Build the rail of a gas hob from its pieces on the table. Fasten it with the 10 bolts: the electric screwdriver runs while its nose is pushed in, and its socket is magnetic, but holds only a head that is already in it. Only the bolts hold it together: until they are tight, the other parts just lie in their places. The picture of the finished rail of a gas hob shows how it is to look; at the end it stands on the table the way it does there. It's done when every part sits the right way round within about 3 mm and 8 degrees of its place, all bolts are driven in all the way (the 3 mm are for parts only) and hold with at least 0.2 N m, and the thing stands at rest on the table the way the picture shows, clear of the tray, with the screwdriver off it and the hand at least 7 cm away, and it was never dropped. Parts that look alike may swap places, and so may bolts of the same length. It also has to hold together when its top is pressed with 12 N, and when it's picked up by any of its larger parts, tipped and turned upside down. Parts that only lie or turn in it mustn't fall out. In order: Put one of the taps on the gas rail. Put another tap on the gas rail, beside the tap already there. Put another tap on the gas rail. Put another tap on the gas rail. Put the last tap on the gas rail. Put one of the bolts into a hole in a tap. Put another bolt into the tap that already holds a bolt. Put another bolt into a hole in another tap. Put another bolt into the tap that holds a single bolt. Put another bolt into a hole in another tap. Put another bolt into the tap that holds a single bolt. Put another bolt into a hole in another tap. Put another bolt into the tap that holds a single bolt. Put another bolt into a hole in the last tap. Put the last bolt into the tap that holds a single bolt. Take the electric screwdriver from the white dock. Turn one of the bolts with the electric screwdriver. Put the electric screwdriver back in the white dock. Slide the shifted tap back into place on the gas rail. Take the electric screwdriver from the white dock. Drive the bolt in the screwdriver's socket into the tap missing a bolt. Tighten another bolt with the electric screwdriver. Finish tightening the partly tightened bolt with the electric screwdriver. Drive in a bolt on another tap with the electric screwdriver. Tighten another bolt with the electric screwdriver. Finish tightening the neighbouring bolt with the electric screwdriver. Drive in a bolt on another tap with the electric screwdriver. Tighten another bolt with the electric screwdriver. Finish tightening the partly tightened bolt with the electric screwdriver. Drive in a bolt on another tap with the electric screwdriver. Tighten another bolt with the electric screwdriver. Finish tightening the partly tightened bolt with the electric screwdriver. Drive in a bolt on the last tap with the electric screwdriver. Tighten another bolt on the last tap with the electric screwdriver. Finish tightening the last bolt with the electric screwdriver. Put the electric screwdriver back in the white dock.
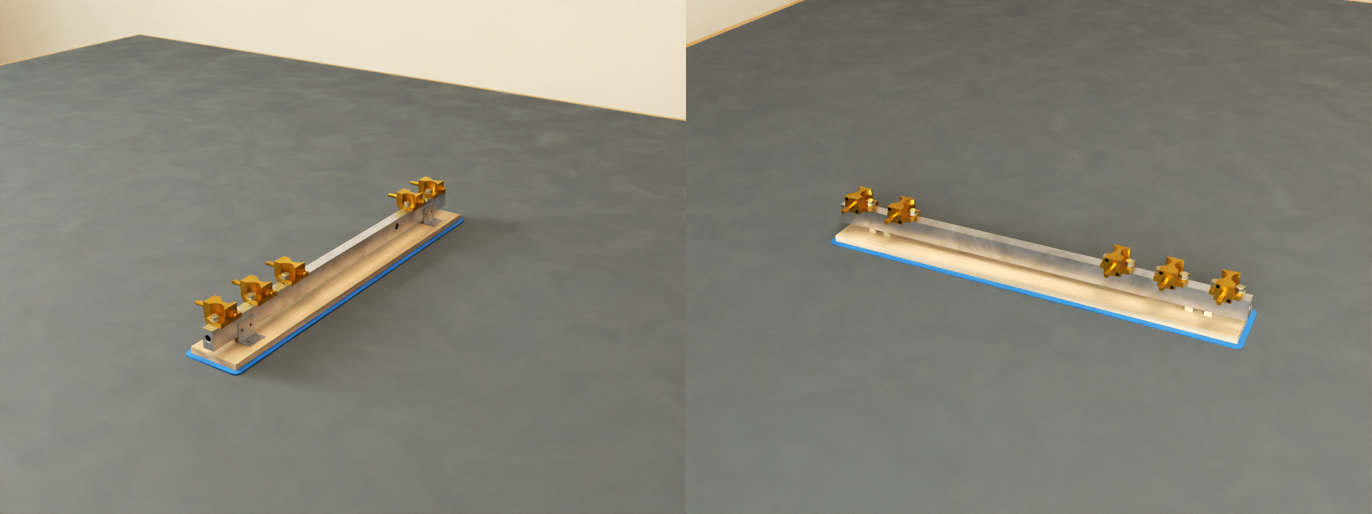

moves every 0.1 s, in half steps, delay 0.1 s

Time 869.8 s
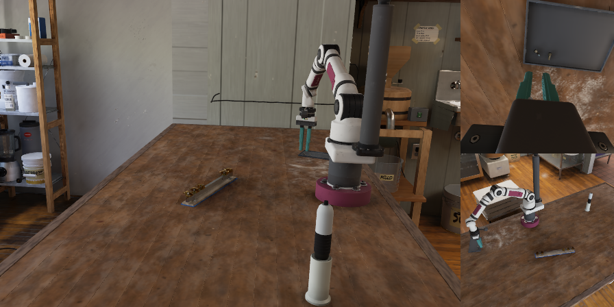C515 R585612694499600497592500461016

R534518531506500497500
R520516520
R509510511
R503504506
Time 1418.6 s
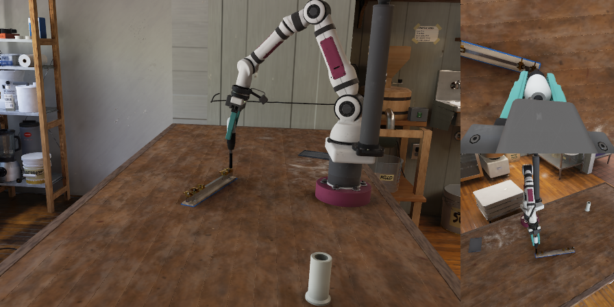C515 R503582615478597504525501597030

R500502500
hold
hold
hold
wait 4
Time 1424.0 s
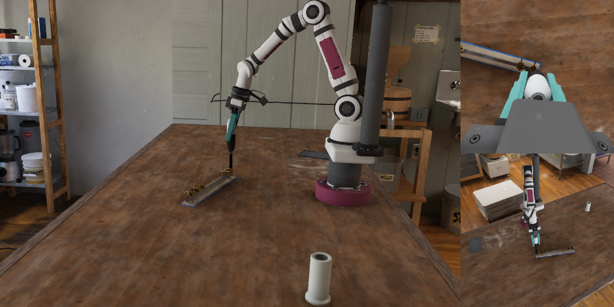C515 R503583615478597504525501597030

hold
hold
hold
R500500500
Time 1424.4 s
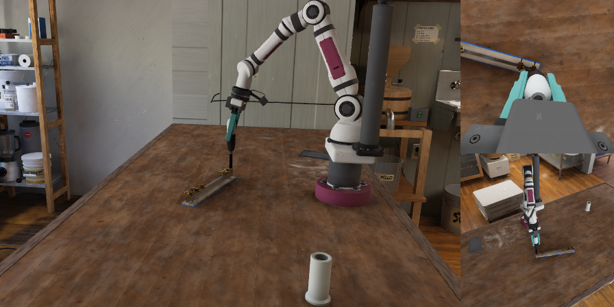C515 R503583615478597504525501597030

R500496500
R500492500
R500490500
R500488500
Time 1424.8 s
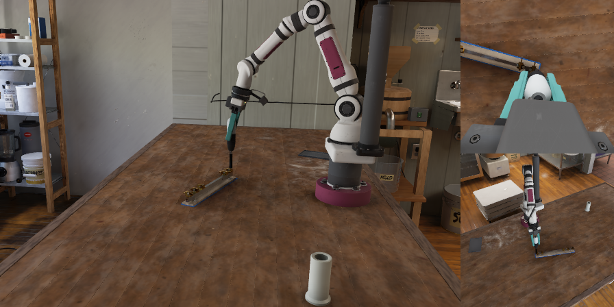C515 R503583615478597505525501597030

R500494500
hold
hold
R500498500
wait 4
R500498500
hold
hold
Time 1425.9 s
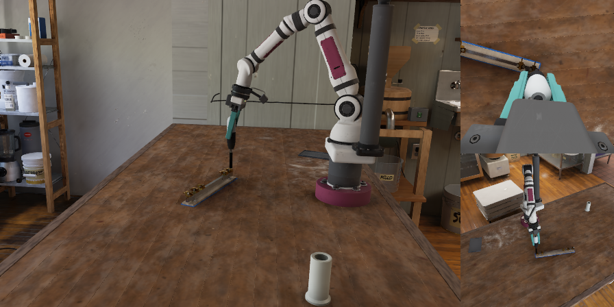C515 R503582615478597504525501597030

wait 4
R500498500
hold
R500496500
hold
R500496500
hold
hold
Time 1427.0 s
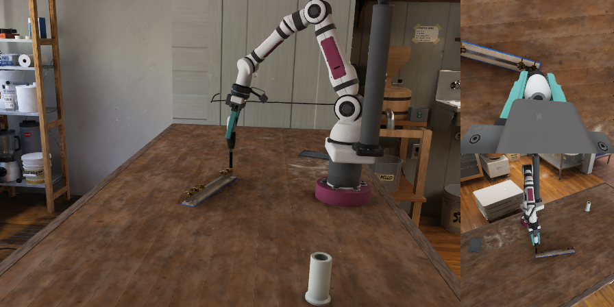C515 R503581615478597504525501597030

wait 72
R500496500
R500486500
R500480500
R499480496
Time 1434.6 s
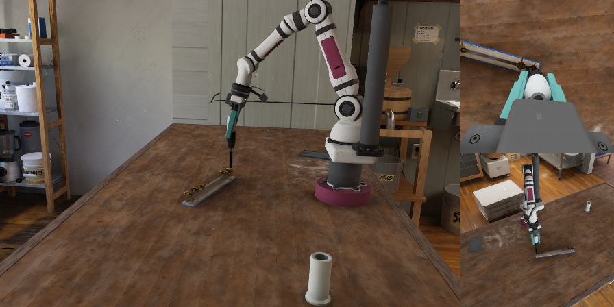C515 R503580615478597504525501597030

R496484490501500501500
R493488487503500503500
R491492486
R493496485503498500500
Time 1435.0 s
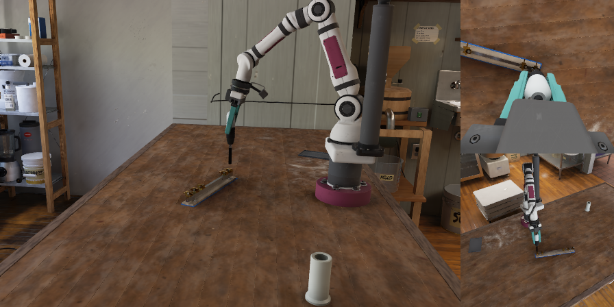C515 R502577613477597506525500597030

R493498487504498501500
hold
hold
hold
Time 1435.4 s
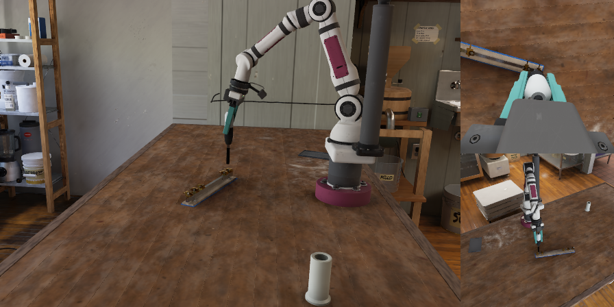C515 R500576611476597508524498597030

hold
hold
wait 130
R501502499
R506508497
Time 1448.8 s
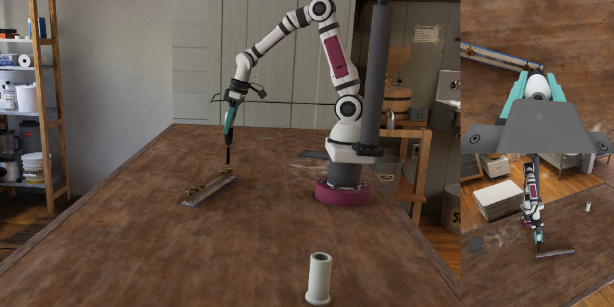C515 R500576611476597508524498597030

R508514494
R507516496
R503512497
hold
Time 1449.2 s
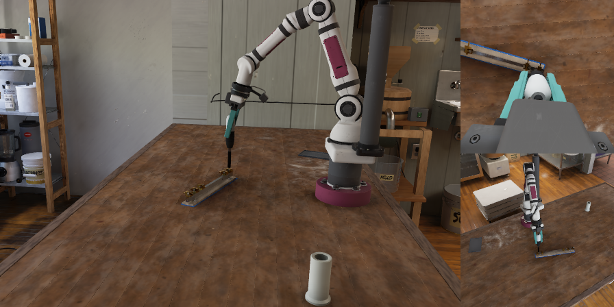C515 R502580610476597508524498597030

R500500500
hold
R500500500501502501500
R500498500
hold
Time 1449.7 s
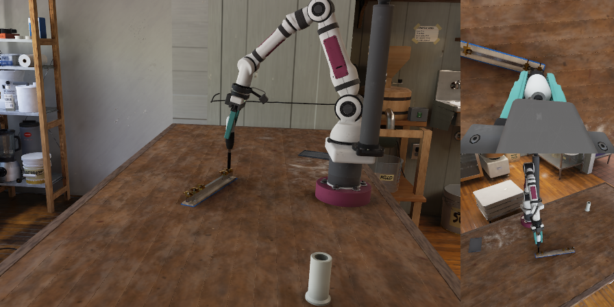C515 R502580610476597508525498597030

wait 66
R500500500
R500502500
R500504500
hold
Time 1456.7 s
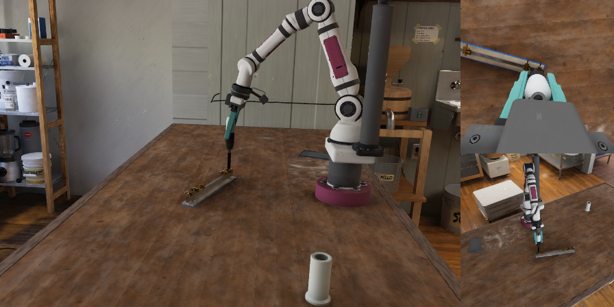C515 R501580610476597508525498597030

R501502501
hold
R500500500
R500502500
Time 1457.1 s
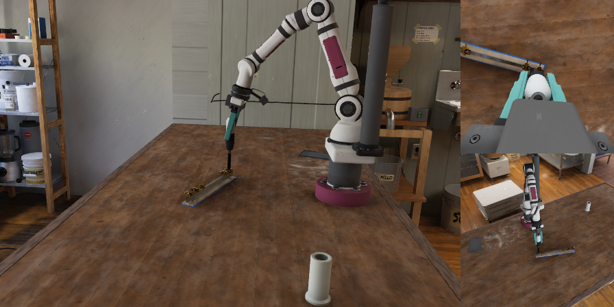C515 R502581610476597508525498597030

hold
R500502500
R500504500
hold
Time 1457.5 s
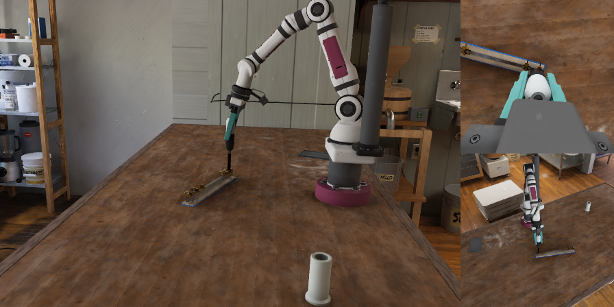C515 R502581610476597508525498597030

R500502500
hold
hold
hold
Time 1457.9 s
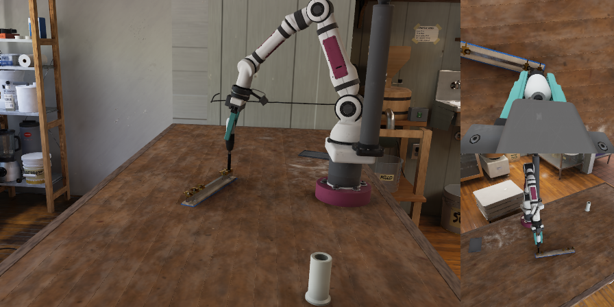C515 R502581610476597508525498597030

hold
hold
hold
hold
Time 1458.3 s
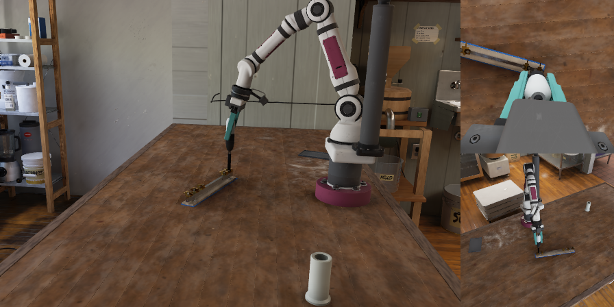C515 R502581610476597508525498597030

hold
hold
hold
hold
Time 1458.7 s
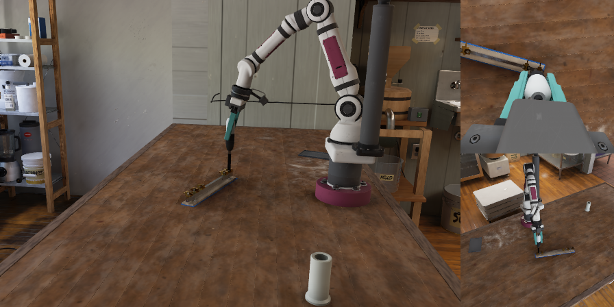C515 R502581610476597508525498597030

hold
hold
R499504501
R499506501
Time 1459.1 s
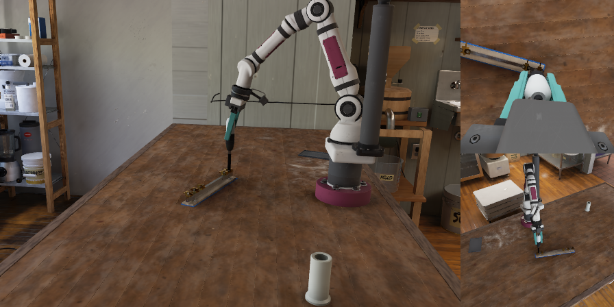C515 R502581610476597508525498597030

hold
hold
hold
hold
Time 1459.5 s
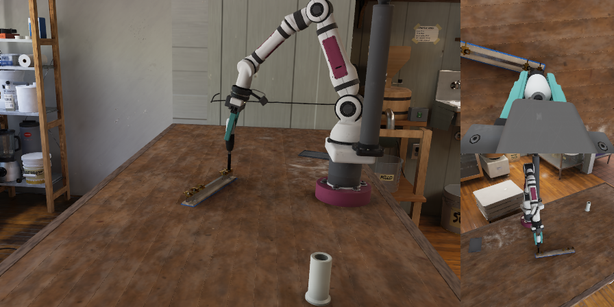C515 R502582610476597508525498597030

R499506501
hold
hold
hold
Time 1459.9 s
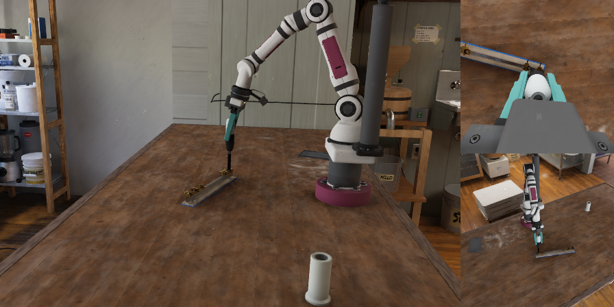C515 R501582610476597508525498597030

hold
hold
hold
hold
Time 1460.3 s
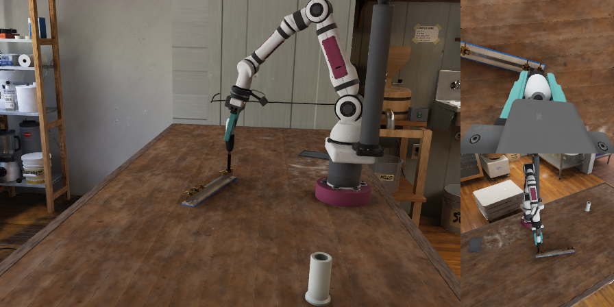C515 R501582610476597508525498597030

hold
hold
hold
hold
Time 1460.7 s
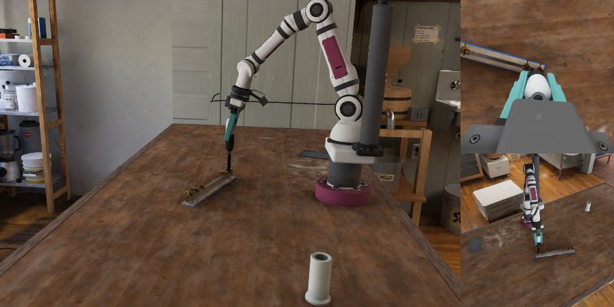C515 R501582610476597508525498597030

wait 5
R500504500
R500506500
hold
R499506501
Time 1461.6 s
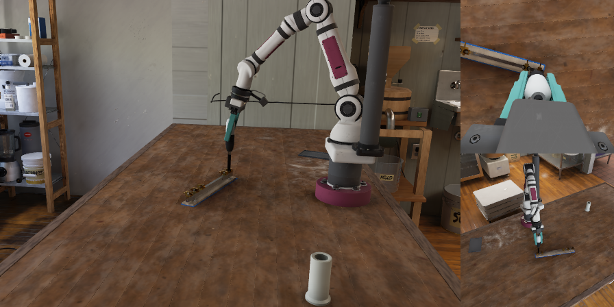C515 R501582610476597508525498597030

hold
hold
R500506500
hold
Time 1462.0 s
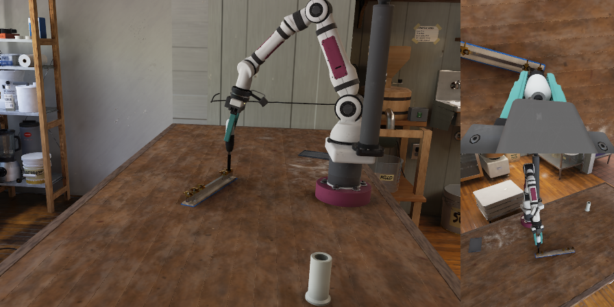C515 R501582610476597508525498597030

hold
hold
R499506501
hold
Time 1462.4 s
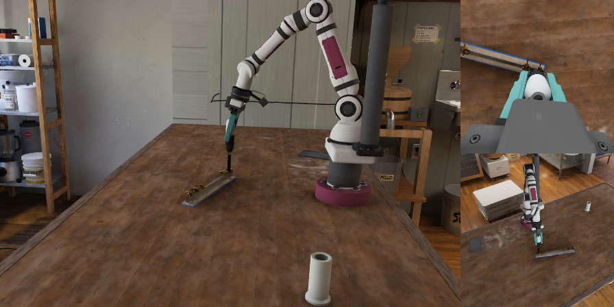C515 R501583610476597508525498597030

hold
R500506500
hold
hold
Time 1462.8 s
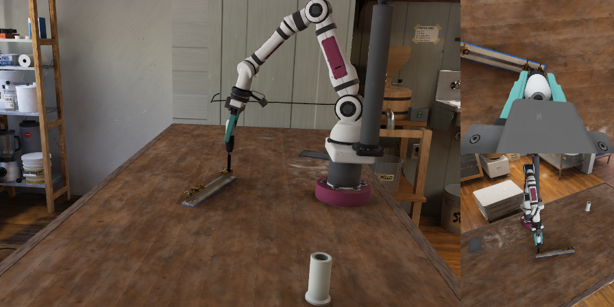C515 R501583610476597508525498597030

hold
hold
hold
hold
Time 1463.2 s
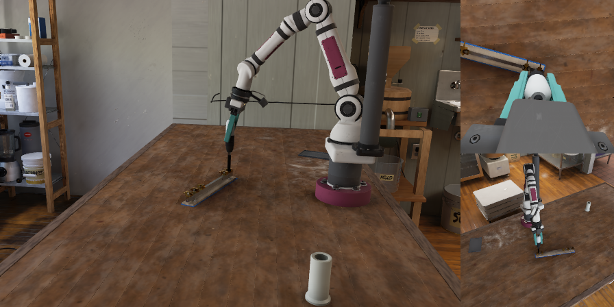C515 R501583610476597508525498597030

hold
hold
hold
hold
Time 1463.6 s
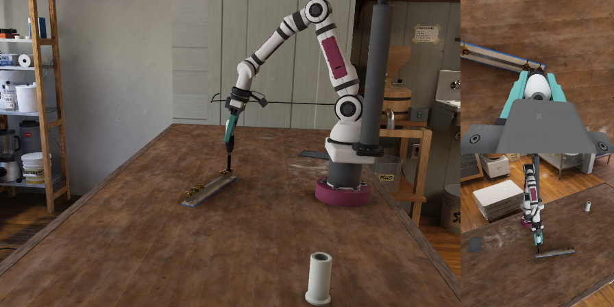C515 R501583610476597508525498597030

hold
hold
hold
hold
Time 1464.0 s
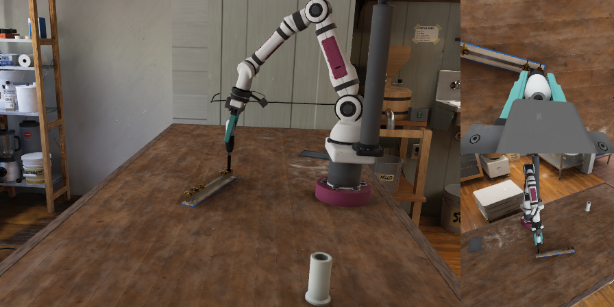C515 R501583610476597508525498597030

hold
R500506500
hold
hold
R499506501
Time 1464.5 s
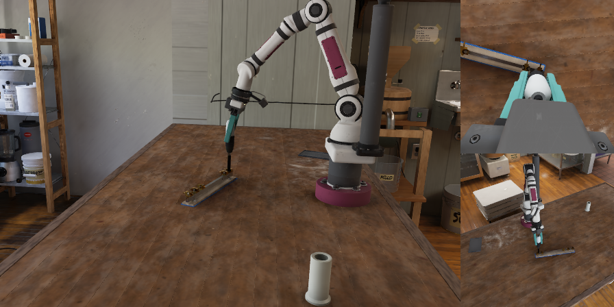C515 R501583610476597508525498597030

hold
hold
hold
R500506500
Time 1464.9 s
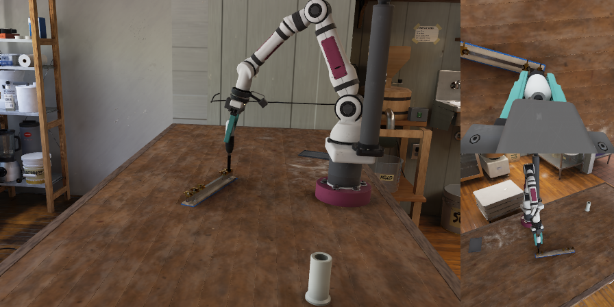C515 R501583610476597508525498597030

hold
hold
hold
R500506500500500500500
